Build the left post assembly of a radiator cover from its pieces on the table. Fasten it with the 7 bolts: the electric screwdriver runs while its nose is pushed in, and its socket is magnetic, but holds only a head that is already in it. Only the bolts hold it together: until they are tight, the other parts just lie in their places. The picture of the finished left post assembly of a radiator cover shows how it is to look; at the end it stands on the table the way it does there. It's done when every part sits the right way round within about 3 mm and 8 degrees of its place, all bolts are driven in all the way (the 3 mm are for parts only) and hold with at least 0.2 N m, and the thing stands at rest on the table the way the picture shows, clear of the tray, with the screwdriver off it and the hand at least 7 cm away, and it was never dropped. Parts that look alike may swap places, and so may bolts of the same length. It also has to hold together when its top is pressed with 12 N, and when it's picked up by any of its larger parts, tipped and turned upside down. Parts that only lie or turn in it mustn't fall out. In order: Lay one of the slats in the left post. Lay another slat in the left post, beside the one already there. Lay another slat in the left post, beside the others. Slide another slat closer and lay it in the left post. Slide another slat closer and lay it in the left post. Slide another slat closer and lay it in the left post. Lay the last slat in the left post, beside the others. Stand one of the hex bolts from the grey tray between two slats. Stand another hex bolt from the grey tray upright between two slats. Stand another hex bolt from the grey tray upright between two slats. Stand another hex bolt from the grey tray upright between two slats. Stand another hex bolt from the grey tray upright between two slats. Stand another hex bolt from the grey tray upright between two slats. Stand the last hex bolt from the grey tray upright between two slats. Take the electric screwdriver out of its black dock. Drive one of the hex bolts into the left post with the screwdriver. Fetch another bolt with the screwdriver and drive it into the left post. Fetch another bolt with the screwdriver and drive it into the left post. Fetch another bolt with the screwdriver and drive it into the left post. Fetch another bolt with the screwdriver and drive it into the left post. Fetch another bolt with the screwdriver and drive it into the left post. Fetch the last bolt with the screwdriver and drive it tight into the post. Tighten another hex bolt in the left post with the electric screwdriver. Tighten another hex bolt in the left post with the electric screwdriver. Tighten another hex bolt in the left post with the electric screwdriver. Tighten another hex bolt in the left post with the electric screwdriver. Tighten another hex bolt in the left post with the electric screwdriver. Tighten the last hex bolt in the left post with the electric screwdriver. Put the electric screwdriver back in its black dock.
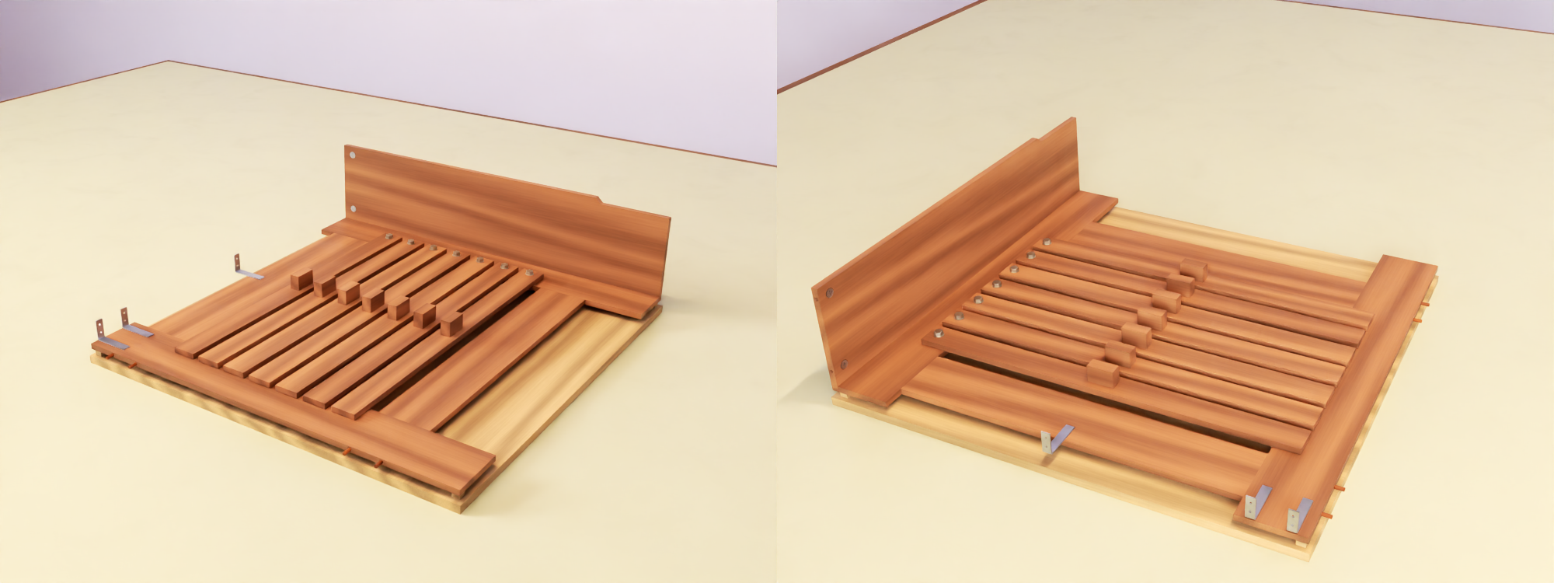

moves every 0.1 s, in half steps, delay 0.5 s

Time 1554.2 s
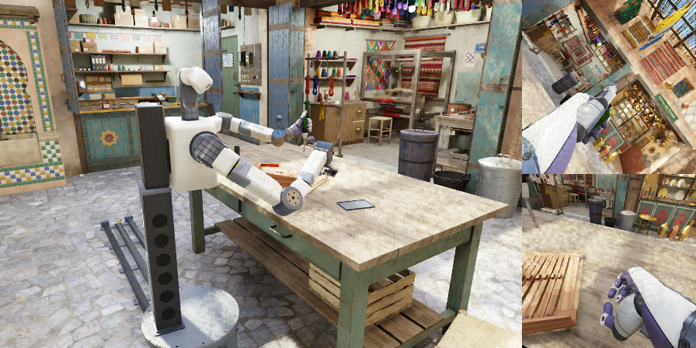C516 R573622665472587542583500556002t517535606i518559608m506543574r490540566l479539560e524619571 L573568738595478477480517403000t568406579i521455588m505462581r489465576l472456578e448567746

hold
hold
hold
hold
hold
hold
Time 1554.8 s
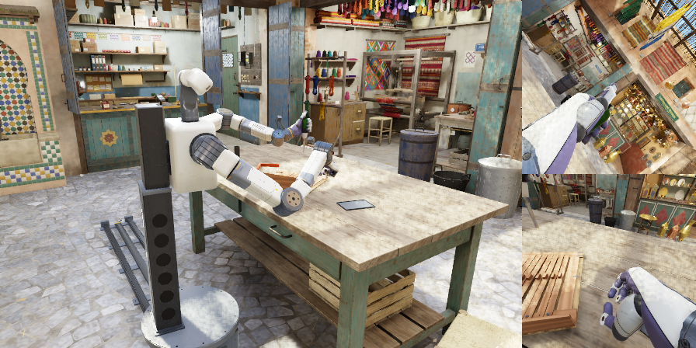C516 R573622665472587542583500556002t517535606i518559608m506543574r490540566l479539560e524620571 L573567739595478477480517403000t567406579i521455588m505462581r489465576l472456578e449563745

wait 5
R500490500500498500500 L500508500
R500476498500494500500 L500520500
R500474500500486500500 L500540500
R502486500500478500500 L500556500502500500500e512524495
R502496502500472500500e512480511 L500568502
R502498502500468500500 L502572502
R502496502500468500500 L500566500
R500502500500470500500 L498562500
R500504502500472500500 L500550500
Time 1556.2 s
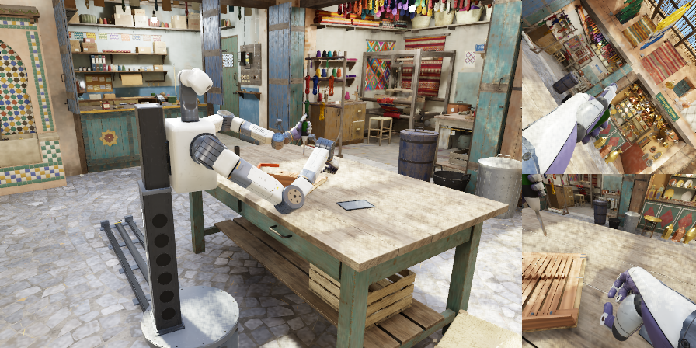C516 R573618665469587539579500561002t517535606i518559608m506543574r490540566l479539560e526617572 L573574739595478477480517403000t567406579i521455588m505462581r489465576l472456578e449565745

R500510502500476500500 L500544498
R500516500500486500500 L500534498
R500520500500494500500 L500524500
R498518500 L500512500
hold
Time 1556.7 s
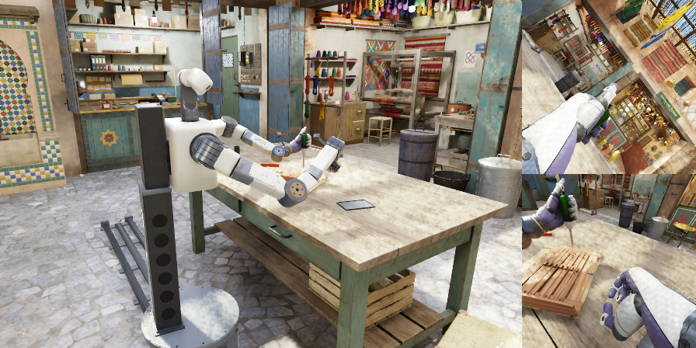C516 R573618665460587530559500581002t517535606i518559608m506543574r490540566l479539560e528612575 L573591739595478477480517403000t567406579i521455588m505462581r489465576l472456578e453573743

hold
hold
hold
hold
hold
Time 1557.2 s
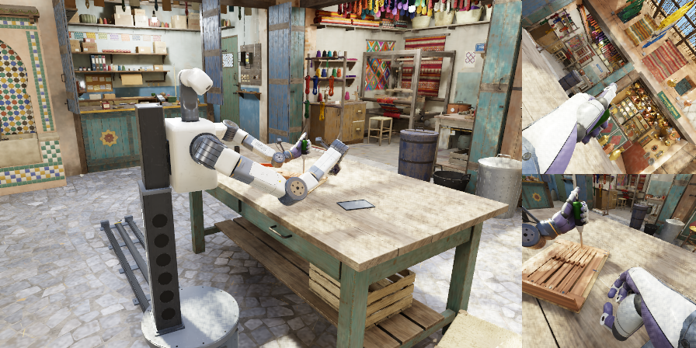C516 R573622665457587525552500586002t517535606i518559608m506543574r490540566l479539560e529611577 L573598739595478477480517403000t567406579i521455588m505462581r489465576l472456578e454579742

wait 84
L498502500
L496506500e502498498
L496510500
L498510500
L500510500
L500506500
L500502498
hold
hold
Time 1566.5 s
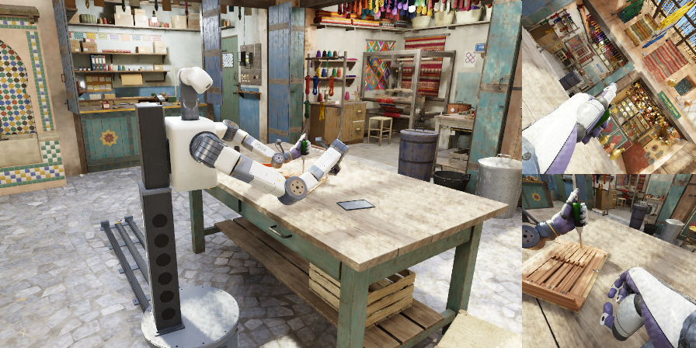C516 R573622665457587526552500586002t517535606i518559608m506543574r490540566l479539560e528610577 L573599739595478477480517403000t567406579i521455588m505462581r489465576l472456578e454579742

hold
hold
hold
hold
hold
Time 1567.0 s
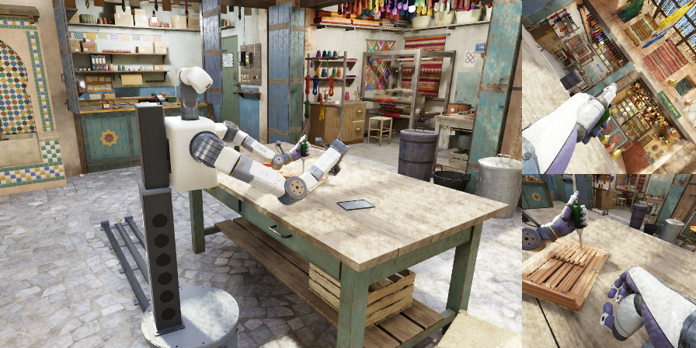C516 R573622665457587526552500586002t517535606i518559608m506543574r490540566l479539560e528610577 L573601739595478477480517403000t567406579i521455588m505462581r489465576l472456578e455580741

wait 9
L500500500
L498506500
L498512498
L500514498
L502514500
L502512500
hold
L500506500
L498498502
L498498502
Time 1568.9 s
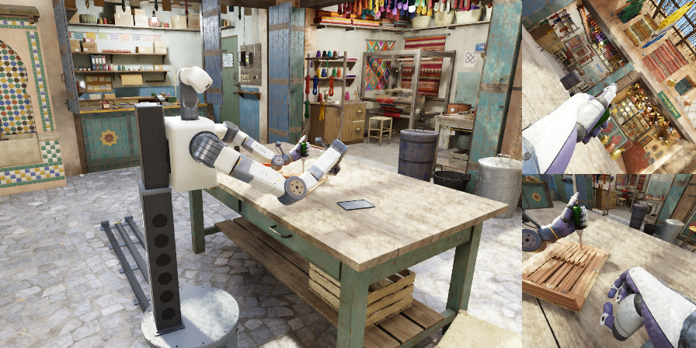C516 R572622665457587526552500586002t517535606i518559608m506543574r490540566l479539560e528610577 L572602739595478477481518404000t568406579i521455588m505462581r489465576l472456578e455581741

hold
hold
hold
hold
hold
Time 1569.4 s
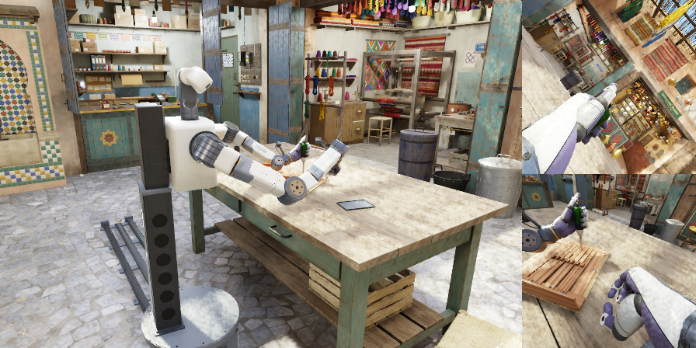C516 R573622665457587526552500586002t517535606i518559608m506543574r490540566l479539560e528610577 L573602739595479477480518404000t568406579i521455588m505462581r489465576l472456578e455581741

hold
hold
hold
hold
L500498500
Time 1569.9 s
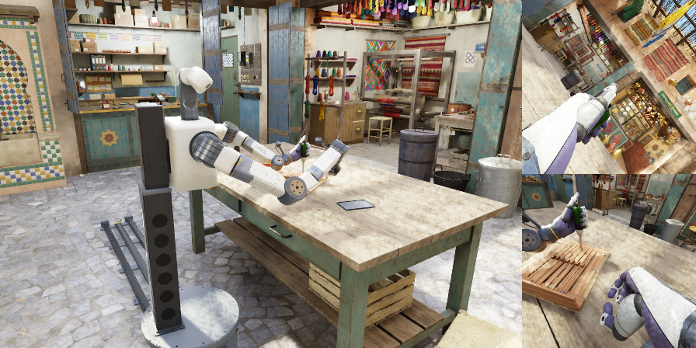C516 R573622665457587526552500586002t517535606i518559608m506543574r490540566l479539560e528610577 L573602739595478477480517403000t568406579i521455588m505462581r489465576l472456578e455581741

L500488500
L500476500
L500460500
L496454494e494472508
L489454473
L480462449
L472478425
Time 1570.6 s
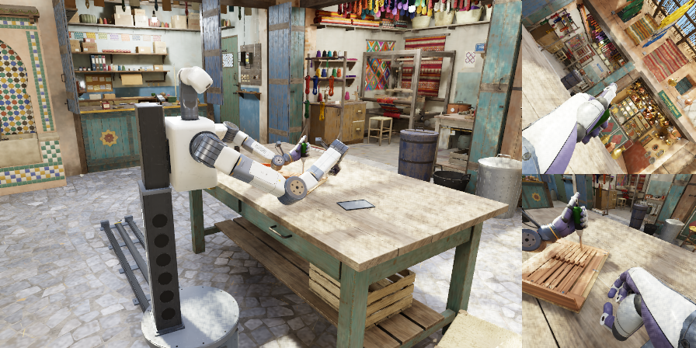C516 R573622665457587526552500586002t517535606i518559608m506543574r490540566l479539560e528610577 L573602739595479477480517403000t567406579i521455587m505462581r489465576l472456578e454581741

L466490408e504496498
L465498402
L465498400e519504489
L463500400
L463498402e527510481
